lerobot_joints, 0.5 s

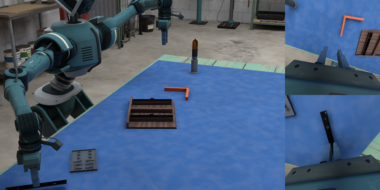R joints 75 81 -84 42 -84 82 -76, 331 -740 36, 1 0 -100, 59 -81 0, 7. L joints 144 67 -123 112 -66 100 50, 373 328 257, 0 1 -100, 16 -99 -1, 32. Torso joints 285. Base. Camera 1077 -1562 747, -38 85 -37, 92 40 -1
{"right_j1.pos": 74.6, "right_j2.pos": 81.4, "right_j3.pos": -84.2, "right_j4.pos": 41.9, "right_j5.pos": -84.5, "right_j6.pos": 81.8, "right_j7.pos": -76.1, "right_grip.pos": 6, "left_j1.pos": 144.3, "left_j2.pos": 66.7, "left_j3.pos": -122.9, "left_j4.pos": 111.7, "left_j5.pos": -65.6, "left_j6.pos": 99.9, "left_j7.pos": 50.3, "left_grip.pos": 29, "t1.pos": 284.8, "forward.pos": 0.0, "left.pos": 0.0, "turn_left.pos": 0.0}

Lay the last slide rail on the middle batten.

{"right_j1.pos": 77.6, "right_j2.pos": 88.9, "right_j3.pos": -81.6, "right_j4.pos": 63.3, "right_j5.pos": -88.5, "right_j6.pos": 85.9, "right_j7.pos": -60.4, "right_grip.pos": 0, "left_j1.pos": 144.3, "left_j2.pos": 66.6, "left_j3.pos": -122.9, "left_j4.pos": 111.7, "left_j5.pos": -65.6, "left_j6.pos": 99.9, "left_j7.pos": 50.4, "left_grip.pos": 29, "t1.pos": 284.8, "forward.pos": 0.0, "left.pos": 0.0, "turn_left.pos": 0.0}
